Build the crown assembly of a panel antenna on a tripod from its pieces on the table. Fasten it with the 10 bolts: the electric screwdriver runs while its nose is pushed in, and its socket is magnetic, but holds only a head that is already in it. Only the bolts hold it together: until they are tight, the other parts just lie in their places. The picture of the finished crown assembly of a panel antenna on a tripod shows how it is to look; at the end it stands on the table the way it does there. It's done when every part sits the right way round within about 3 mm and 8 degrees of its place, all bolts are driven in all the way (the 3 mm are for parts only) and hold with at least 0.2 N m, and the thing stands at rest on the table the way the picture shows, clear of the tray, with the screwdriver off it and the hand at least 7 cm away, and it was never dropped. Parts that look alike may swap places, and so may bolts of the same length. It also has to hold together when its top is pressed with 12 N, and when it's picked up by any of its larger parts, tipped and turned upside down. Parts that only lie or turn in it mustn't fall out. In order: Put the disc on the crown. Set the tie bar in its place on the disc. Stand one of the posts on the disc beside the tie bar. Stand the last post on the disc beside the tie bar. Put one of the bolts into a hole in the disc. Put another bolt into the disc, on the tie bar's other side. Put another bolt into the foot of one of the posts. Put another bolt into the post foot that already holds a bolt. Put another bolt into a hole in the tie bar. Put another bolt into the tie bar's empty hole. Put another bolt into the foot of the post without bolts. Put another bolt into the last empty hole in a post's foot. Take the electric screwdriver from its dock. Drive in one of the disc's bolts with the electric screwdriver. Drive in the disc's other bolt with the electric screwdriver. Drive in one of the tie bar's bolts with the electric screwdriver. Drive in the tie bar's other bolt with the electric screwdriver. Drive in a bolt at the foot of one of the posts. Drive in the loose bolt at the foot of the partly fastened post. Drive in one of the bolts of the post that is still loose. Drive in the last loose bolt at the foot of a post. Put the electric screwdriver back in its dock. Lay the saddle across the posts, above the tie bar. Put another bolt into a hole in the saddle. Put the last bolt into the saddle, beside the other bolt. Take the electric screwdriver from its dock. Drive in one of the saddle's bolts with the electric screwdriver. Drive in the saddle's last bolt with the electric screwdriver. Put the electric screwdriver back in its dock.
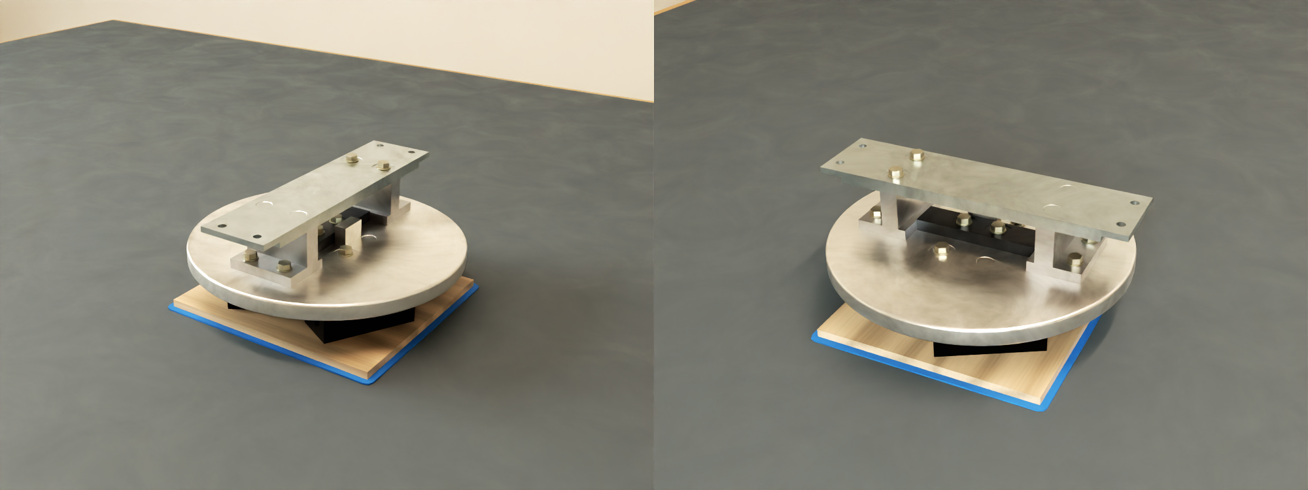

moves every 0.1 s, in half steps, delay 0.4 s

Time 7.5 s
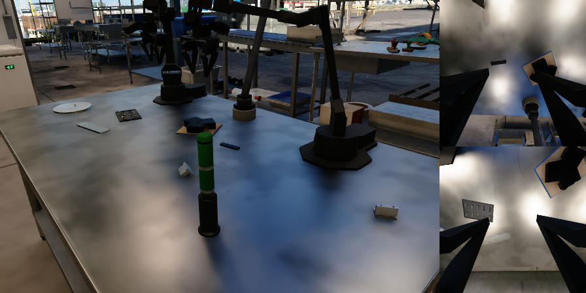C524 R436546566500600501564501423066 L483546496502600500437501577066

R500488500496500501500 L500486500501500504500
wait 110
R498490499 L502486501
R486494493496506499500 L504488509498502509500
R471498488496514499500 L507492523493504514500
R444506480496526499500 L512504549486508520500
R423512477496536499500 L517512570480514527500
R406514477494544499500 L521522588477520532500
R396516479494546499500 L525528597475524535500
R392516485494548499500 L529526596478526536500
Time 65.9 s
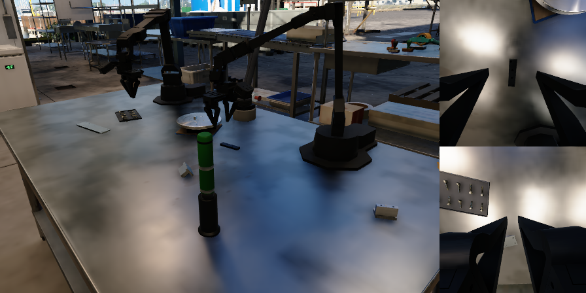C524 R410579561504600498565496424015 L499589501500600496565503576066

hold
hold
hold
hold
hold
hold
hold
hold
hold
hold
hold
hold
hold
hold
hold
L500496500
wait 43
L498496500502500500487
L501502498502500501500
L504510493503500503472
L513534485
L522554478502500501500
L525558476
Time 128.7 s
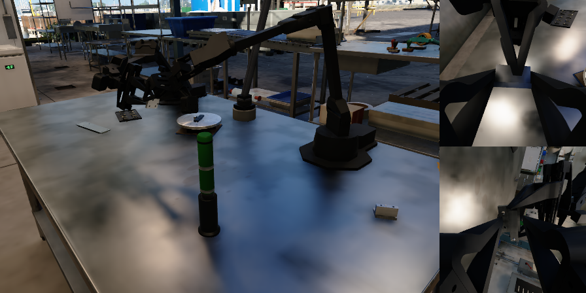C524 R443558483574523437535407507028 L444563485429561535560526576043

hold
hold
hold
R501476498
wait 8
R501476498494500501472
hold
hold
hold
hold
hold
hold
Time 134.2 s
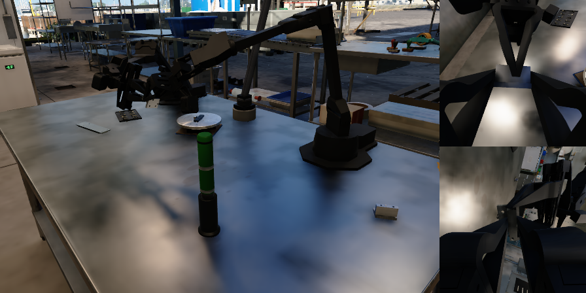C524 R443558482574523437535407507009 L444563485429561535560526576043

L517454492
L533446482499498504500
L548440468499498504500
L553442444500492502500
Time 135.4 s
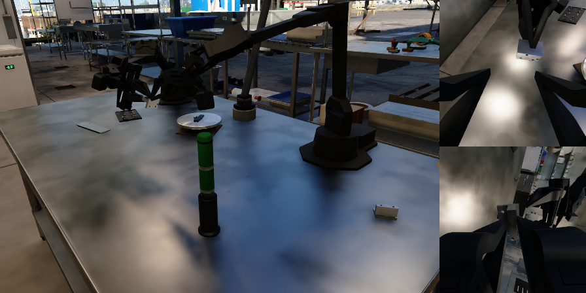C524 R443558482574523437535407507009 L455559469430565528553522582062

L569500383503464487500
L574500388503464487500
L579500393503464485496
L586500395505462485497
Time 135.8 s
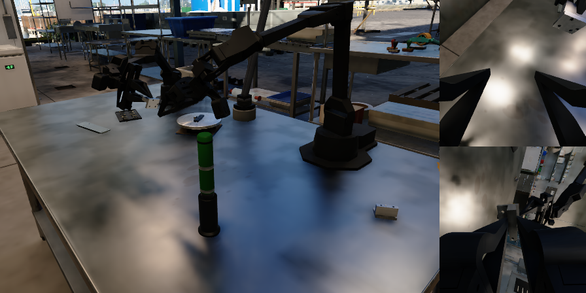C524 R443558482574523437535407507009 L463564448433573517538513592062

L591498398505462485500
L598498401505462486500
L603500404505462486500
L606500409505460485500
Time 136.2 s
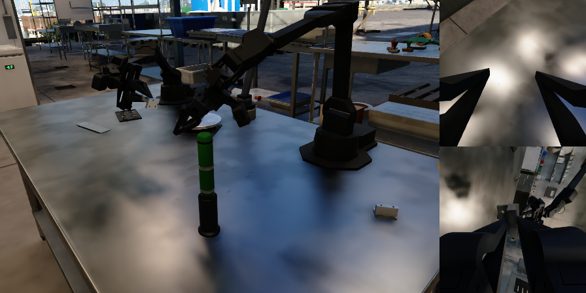C524 R443558482574523437535407507009 L474568429439579506519506598061

L609500414505458485500
L613498422505458485500
L616498425505458485500
L619498431506458484500
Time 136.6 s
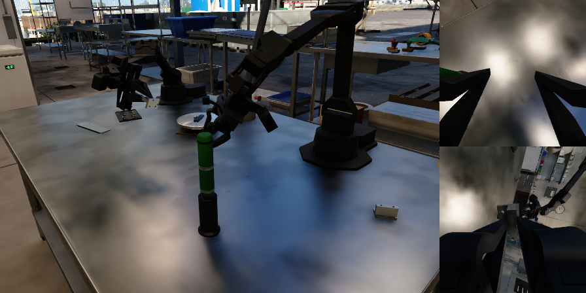C524 R443558482574523437535407507009 L489572412448585498497501600062

L619498439507458486500
L621498447507458486500
L622496452505458486500
L624494460505458485500
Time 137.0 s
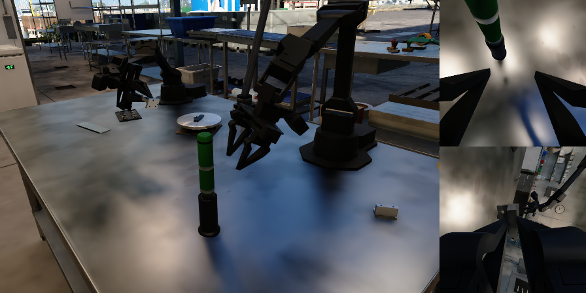C524 R443558482574523437535407507009 L507576399459591491473497596062

L626494466505458485500
L625494472506458484500
L624494477506458484500
L624492485505458485500
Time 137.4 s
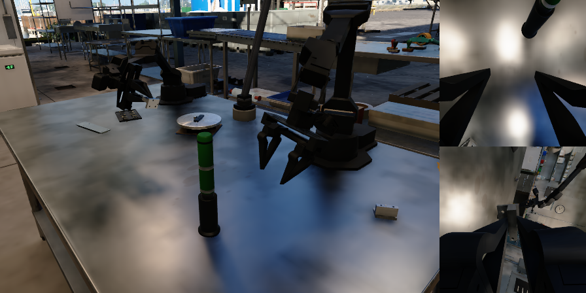C524 R443558482574523437535407507009 L527579389470595489450495586062

L623492491505456485500
L623490498505456486500
L622490504507456486500
L619494509507458486500
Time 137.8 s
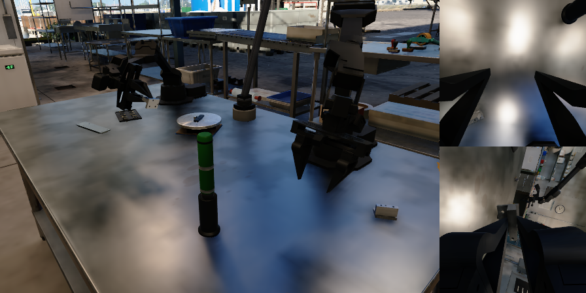C524 R443558482574523437535407507009 L547581384483598489430496571062

L614502514511460485500
L594512515511468487500
L562522512512478489500
L531528509511490493500
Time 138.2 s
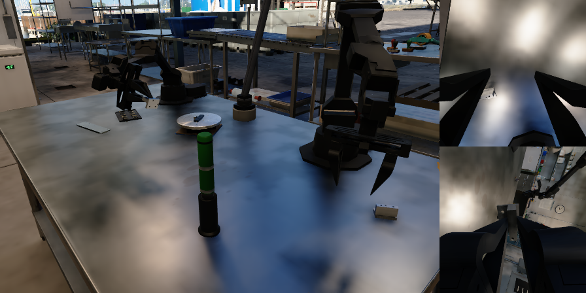C524 R443558482574523437535407507009 L567583384494599492414499552062

L512520505
hold
hold
hold
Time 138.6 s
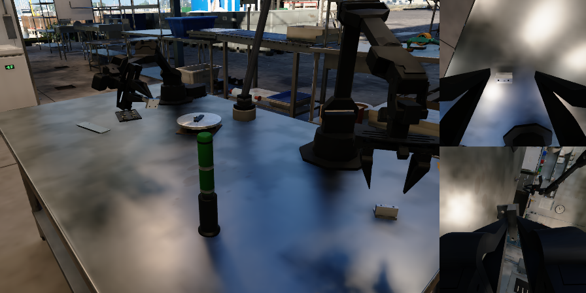C524 R443558482574523437535407507009 L583585385502600498406503534062

hold
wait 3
L502498501
hold
hold
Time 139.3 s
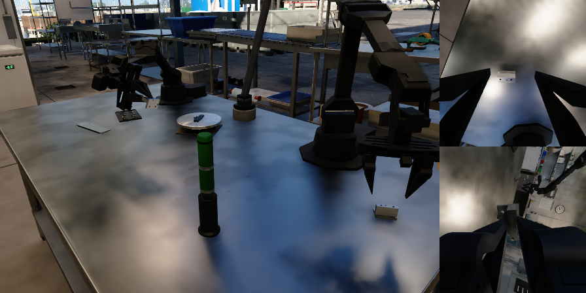C524 R443559482574523437535407507009 L584587386504600501406503533062

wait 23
L504496501
L507494503494500501500
L514498507490500500500
L525510517486498501500
L528522524
L530540532492498500500
L524546531498498500500
L516540523502498500500
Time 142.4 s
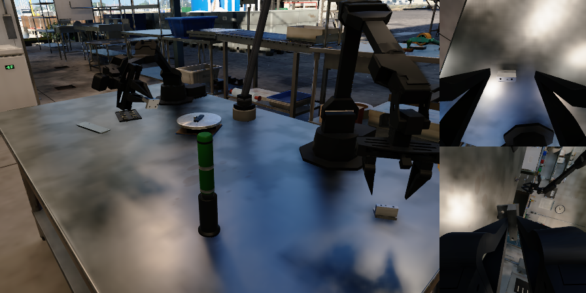C524 R443559482574523437535407507009 L584589387504600501406503533062

L509528512504500499500
hold
L502508501
hold
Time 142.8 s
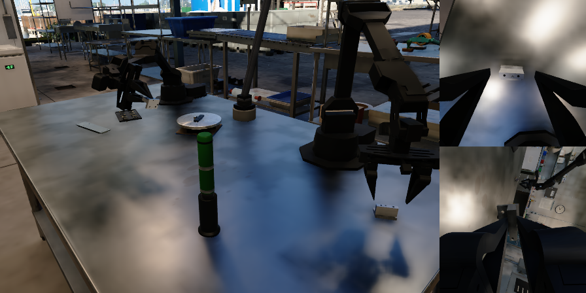C524 R443559482574523437535407507009 L589596392504600499405504532062

hold
hold
hold
hold
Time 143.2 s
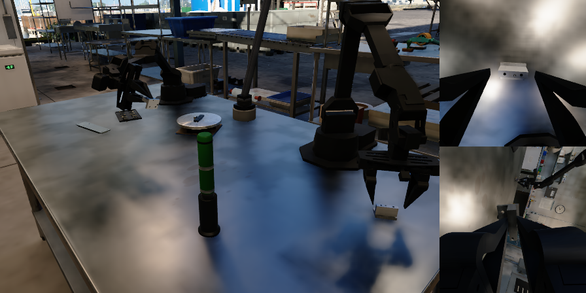C524 R443559482574523437535407507009 L590599394504600501405503532062

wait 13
L500500498
L500508498
L500516498
L500522498
L500524498
L498524500
L498520500
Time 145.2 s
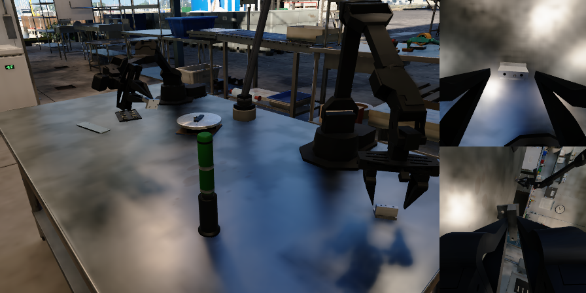C524 R443559482574523437535407507009 L590600394504600501405503532062

hold
hold
hold
L500500498
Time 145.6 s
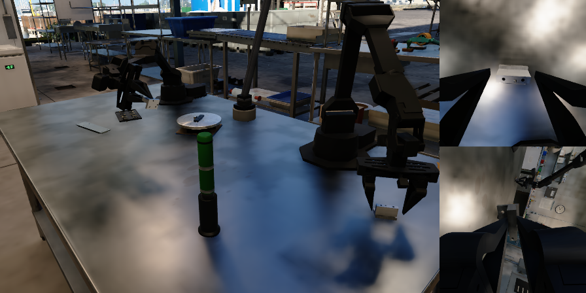C524 R443559482574523437535407507009 L590604394504600501405503532062

hold
hold
hold
hold
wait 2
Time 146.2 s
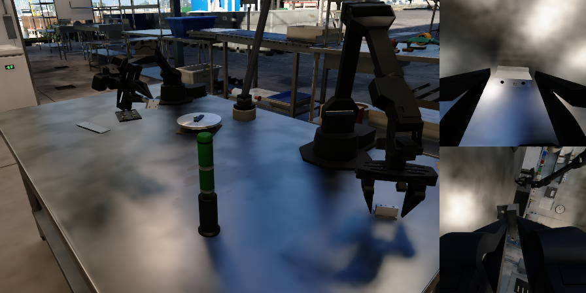C524 R443559482574523437535407507009 L590606394504600501405503532062

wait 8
L500498498500500500460
L500498498500500500460
L500498498500500500460
L499498496498500500460
L499496496498500500490
L499496496498500500490
L499496496498500500490
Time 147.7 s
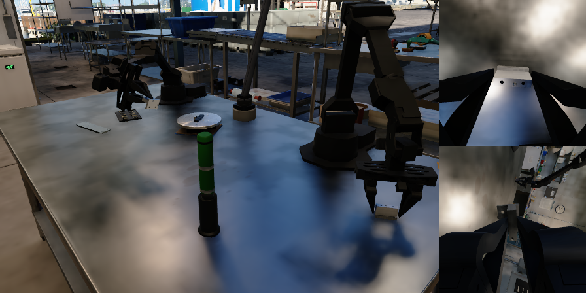C524 R443559482574523437535407507009 L590606394504600501405503532047

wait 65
R502470501496500499500
R514464507500500500500
R528460514508498498500
R551466525518496498500
R569462533526494498500
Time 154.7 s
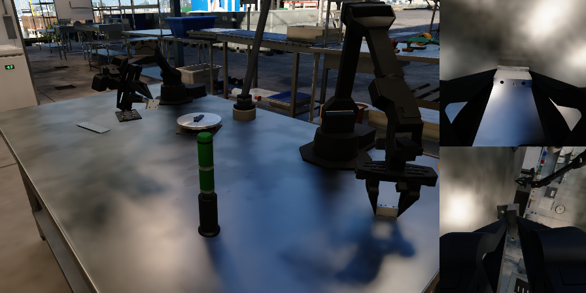C524 R443559482574524437535407507009 L590606394504600501405503532043

R580462541533494498500
R582468544537496499500
R575472548537498501500
R569474549537502501500
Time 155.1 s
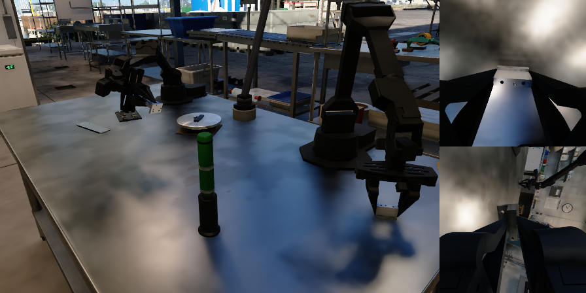C524 R446563484574529440533406496009 L590606394504600501405503532043

R564474553536504504500
R560474554536504504500
R559476556536506506500
R557478556536506506500
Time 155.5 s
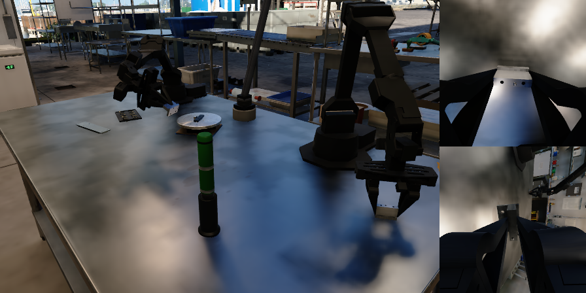C524 R459567490576543450532410471009 L590606394504600501405503532043

R553478559535508508500
R550476562535510510500
R546476563534512513500
R544476564534514513500
